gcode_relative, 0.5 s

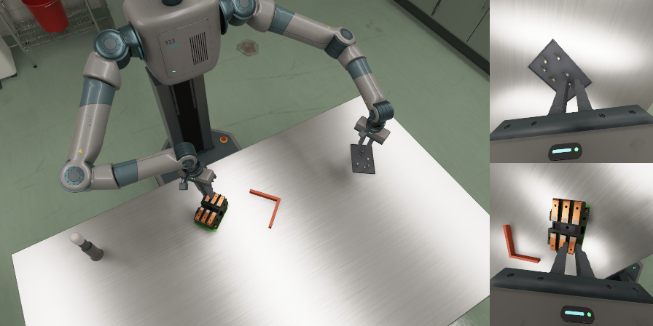R 498 -129 76, 17 15 -97, -77 -59 -23, 19. L 601 564 35, -2 3 -100, -93 -38 0, 19. Base. Camera 1089 -296 1293, -46 25 -85, 48 88 0

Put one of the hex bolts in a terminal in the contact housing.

T2 G91 G1 X5.2 Y-1.1 Z-12.1 A-0.2 B-0.3 C-1.4 S18.6
